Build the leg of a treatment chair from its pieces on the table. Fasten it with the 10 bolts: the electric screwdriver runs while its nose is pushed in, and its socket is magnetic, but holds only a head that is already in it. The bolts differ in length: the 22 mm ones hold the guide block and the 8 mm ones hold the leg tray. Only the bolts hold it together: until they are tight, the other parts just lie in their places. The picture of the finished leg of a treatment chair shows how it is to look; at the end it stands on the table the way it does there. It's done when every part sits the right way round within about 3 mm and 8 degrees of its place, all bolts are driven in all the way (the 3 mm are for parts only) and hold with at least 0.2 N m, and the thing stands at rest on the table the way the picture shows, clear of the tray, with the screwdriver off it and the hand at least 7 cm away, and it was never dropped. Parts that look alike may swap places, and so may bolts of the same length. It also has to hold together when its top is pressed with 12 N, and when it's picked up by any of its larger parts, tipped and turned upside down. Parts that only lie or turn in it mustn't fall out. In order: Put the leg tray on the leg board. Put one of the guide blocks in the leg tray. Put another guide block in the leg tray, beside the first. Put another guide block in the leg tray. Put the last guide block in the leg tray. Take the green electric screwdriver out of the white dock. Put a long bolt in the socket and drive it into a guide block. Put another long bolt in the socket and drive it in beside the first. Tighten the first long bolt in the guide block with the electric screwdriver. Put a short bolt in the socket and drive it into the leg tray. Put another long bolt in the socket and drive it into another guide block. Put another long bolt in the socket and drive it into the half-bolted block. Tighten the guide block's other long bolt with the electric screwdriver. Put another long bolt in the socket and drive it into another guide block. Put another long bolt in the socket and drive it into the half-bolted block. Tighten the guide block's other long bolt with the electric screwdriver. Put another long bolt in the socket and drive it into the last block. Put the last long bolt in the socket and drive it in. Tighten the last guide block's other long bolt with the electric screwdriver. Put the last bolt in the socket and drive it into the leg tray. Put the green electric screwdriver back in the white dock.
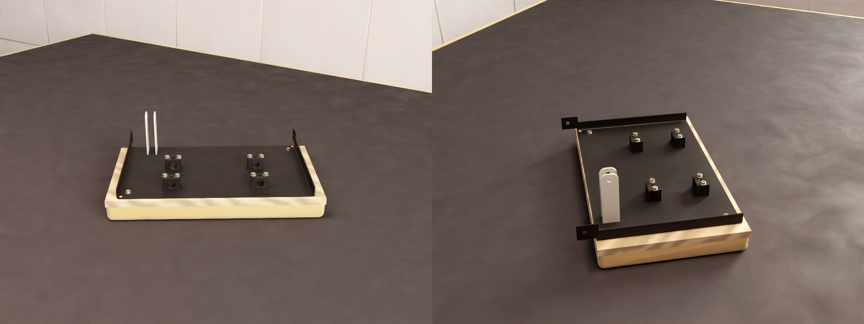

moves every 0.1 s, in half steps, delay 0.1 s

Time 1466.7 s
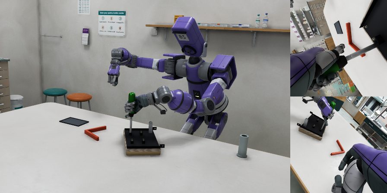C513 R456590694500600499484499401006t518532606i518562608m507543574r490540566e478560787 L478602589431534436565490425000t565405579i521469572m505472560r490475553e586602635

L504500497500492498500e509500494
L504500497500486500500
L505500495500484500500e513504496
L504500497500486500500
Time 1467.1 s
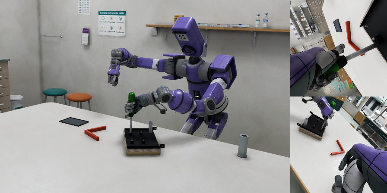C513 R456590694500600499484499401006t518532606i518562608m507543574r490540566e477561787 L478602588436534431570490430000t565405579i521469572m505472560r490475553e588603635

L502500498500490498500
hold
L500500500500500500500
hold
